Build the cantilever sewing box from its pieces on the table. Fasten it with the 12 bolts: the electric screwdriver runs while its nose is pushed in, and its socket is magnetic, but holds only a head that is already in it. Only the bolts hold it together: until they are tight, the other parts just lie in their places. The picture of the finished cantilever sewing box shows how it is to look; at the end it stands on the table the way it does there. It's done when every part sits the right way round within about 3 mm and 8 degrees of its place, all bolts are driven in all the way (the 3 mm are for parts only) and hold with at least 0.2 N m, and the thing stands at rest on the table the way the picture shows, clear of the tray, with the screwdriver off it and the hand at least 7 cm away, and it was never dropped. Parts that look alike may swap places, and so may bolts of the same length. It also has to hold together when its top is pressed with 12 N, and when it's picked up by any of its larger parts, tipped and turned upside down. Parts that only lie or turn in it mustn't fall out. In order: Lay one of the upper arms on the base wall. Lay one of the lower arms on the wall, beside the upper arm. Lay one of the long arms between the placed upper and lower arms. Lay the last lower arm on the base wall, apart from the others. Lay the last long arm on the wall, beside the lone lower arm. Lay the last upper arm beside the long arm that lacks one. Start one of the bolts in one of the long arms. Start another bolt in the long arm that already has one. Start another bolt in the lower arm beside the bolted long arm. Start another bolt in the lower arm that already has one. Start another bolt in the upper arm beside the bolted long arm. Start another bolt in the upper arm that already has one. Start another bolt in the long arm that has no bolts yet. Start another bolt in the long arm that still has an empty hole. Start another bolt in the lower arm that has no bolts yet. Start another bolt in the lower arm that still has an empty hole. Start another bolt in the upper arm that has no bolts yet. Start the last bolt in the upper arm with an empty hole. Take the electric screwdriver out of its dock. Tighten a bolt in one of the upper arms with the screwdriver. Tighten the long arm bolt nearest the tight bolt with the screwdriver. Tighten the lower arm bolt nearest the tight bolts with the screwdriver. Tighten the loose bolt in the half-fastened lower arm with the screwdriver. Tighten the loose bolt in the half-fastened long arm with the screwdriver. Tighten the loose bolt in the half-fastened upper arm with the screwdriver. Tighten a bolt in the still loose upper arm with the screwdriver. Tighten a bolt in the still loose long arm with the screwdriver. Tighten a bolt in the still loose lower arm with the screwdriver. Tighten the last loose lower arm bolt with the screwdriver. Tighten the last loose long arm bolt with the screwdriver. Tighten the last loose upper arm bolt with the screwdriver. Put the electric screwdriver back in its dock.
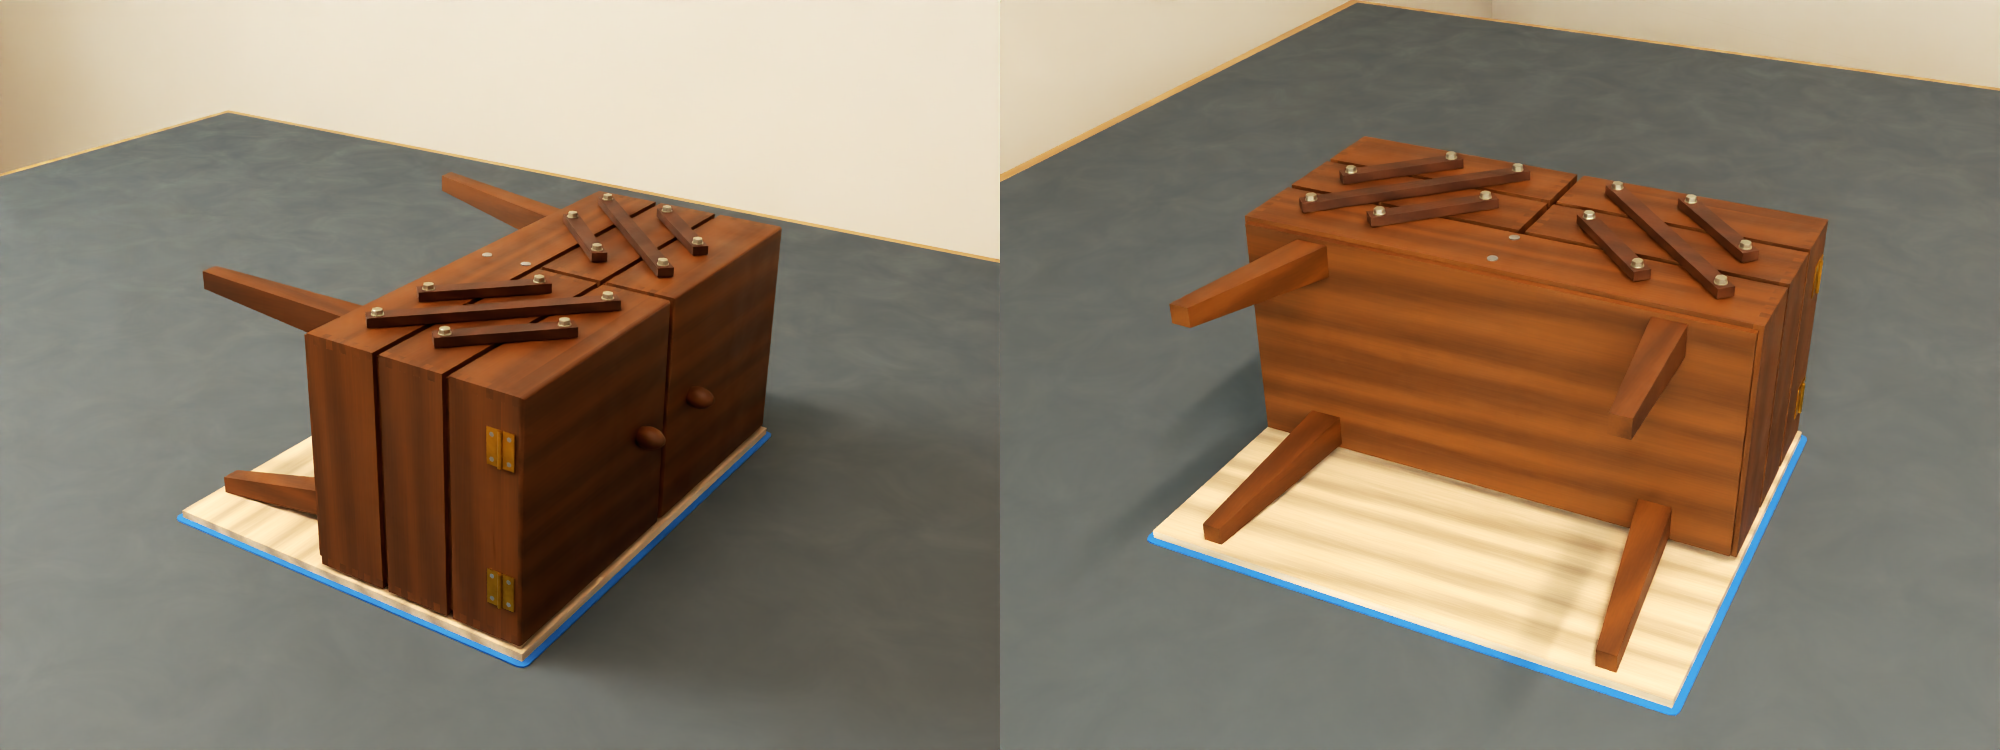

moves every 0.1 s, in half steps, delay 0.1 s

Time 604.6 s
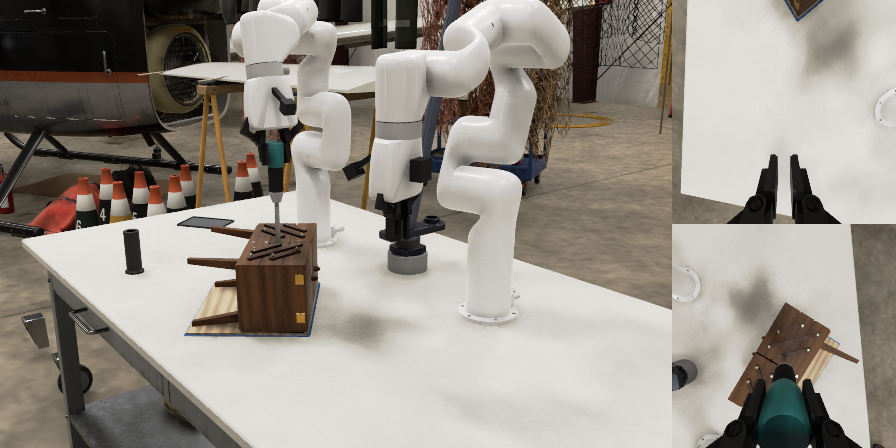C516 R470576632510598481412500452036e484521749 L527594558500600499562501578012e592523642

hold
hold
hold
hold
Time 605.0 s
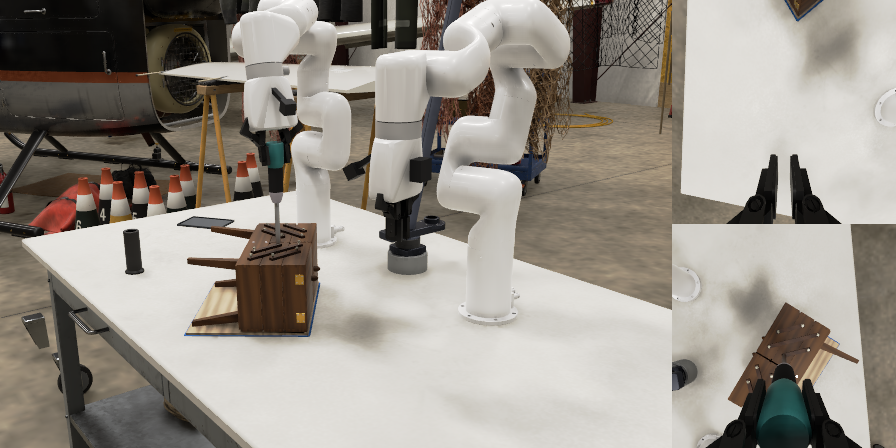C516 R470576632510598481412500452036e484521749 L527594558500600499562501578012e592523642

R499520504
hold
hold
hold
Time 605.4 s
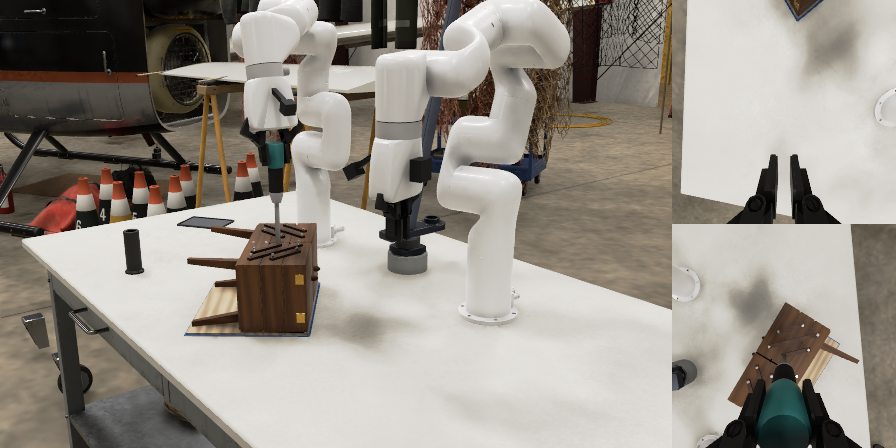C516 R470576632510598481412500452036e484521749 L527594558500600499562501578012e592523642

hold
R497520503
hold
hold
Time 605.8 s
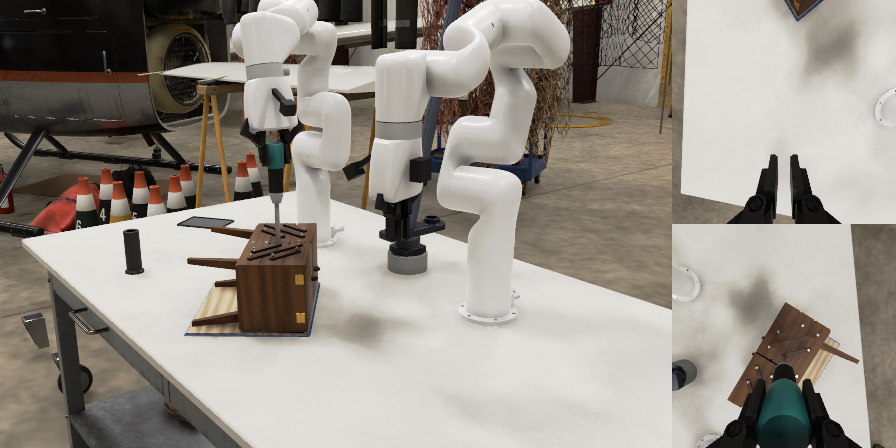C516 R470577632510598481412500452036e484521749 L527594558500600499562501578012e592523642

hold
hold
hold
hold
